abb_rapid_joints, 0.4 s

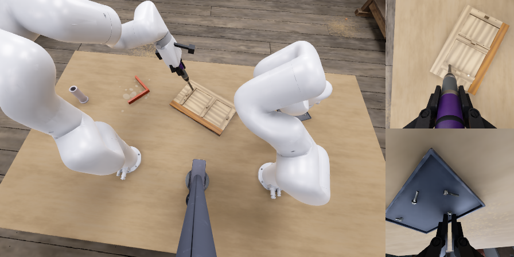R joints 80 45 -81 154 98 34 119, 422 -437 32, 32 -12 -94, 36 93 0, 6. L joints 51 -6 -33 133 25 47 -88, 467 134 185, 1 -38 -93, -100 0 -1, 29. Camera -100 7 785, 41 5 -91, 12 -99 0
T_ROB_R: MoveAbsJ [80.3,45.2,-80.8,153.9,98.0,34.2,118.6], vmax, fine, tool0;
T_ROB_R: g_MoveTo 6.1;
T_ROB_L: MoveAbsJ [51.2,-5.6,-33.0,133.1,24.8,47.0,-88.2], vmax, fine, tool0;
T_ROB_L: g_MoveTo 29.2;

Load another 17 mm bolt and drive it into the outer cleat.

T_ROB_R: MoveAbsJ [81.7,44.9,-81.5,154.9,98.2,33.8,118.7], vmax, fine, tool0;
T_ROB_R: g_MoveTo 8.0;
T_ROB_L: MoveAbsJ [56.5,-7.2,-40.3,133.2,26.4,48.2,-91.0], vmax, fine, tool0;
T_ROB_L: g_MoveTo 0.0;
